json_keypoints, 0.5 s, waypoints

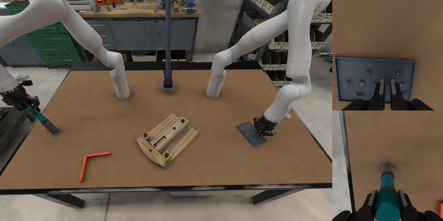R 377 -686 210, 0 0 -100, 0 100 0, 34. L 430 502 46, 0 0 -100, 91 41 0, 8. Camera 879 -33 772, -65 1 -76, 2 100 0
{"right": {"points": [377.0, -686.1, 330.0, 377.1, -712.9, 210.0, 377.2, -658.8, 210.1]}, "left": {"points": [430.1, 501.8, 166.1, 442.5, 507.5, 46.1, 417.2, 496.1, 46.1]}}

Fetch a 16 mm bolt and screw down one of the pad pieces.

{"right": {"points": [377.0, -686.1, 330.8, 377.1, -695.7, 210.8, 377.1, -675.7, 210.8]}, "left": {"points": [432.4, 501.2, 145.7, 445.4, 507.3, 25.7, 419.1, 495.4, 25.8]}}
